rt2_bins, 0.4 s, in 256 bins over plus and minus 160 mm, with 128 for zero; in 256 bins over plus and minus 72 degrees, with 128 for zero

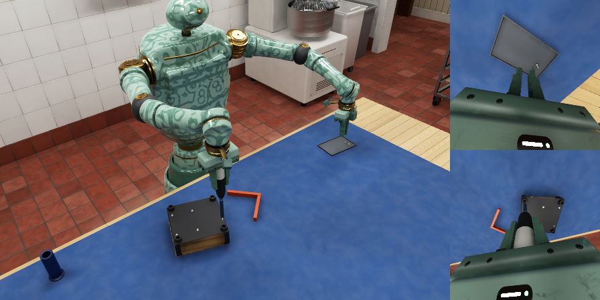R 649 -259 272, 0 0 -100, -8 -100 0, 30. L 529 488 73, 7 -2 -100, -19 98 -4, 14. Base. Camera 1365 -721 1008, -67 46 -59, 59 81 -5

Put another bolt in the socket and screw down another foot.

0 128 128 128 128 128 128 255 133 150 110 129 134 143 222 128 128 128
